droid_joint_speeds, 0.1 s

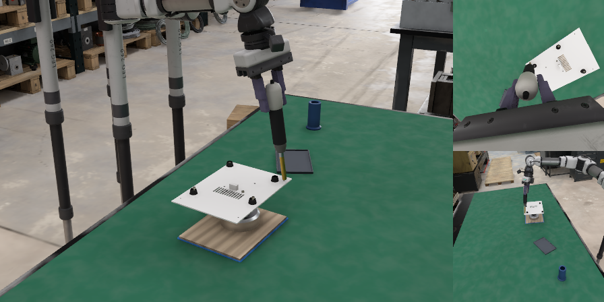R joints 86 97 -84 82 -80 84 26, 708 -391 280, 23 5 -97, -46 -88 -15, 35. Torso joints 677. Base. Camera 1157 -1437 670, -43 81 -40, 88 47 -1

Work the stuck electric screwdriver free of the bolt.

[0.00, 0.00, 0.00, 0.00, 0.00, 0.00, 0.00, 1.00, 0.000, 0.000, 0.000, 0.00]
